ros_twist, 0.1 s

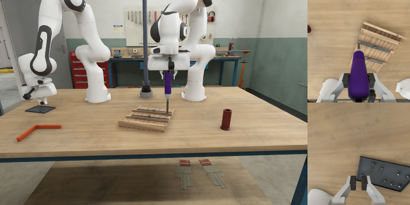R 291 -624 826, 4 17 -98, -15 -97 -17, 10. L 479 110 1012, 0 0 -100, 0 -100 0, 33. Camera 1343 5 1186, -94 4 -33, 4 100 0

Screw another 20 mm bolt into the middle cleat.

right_twist: {linear: {x: -0.136, y: 0.016, z: -0.051}, angular: {x: -0.06, y: 0.08, z: -0.34}}
right_gripper: {position: 0.010}
left_twist: {linear: {x: 0.000, y: 0.000, z: 0.000}, angular: {x: 0.00, y: 0.00, z: 0.00}}
left_gripper: {position: 0.000}
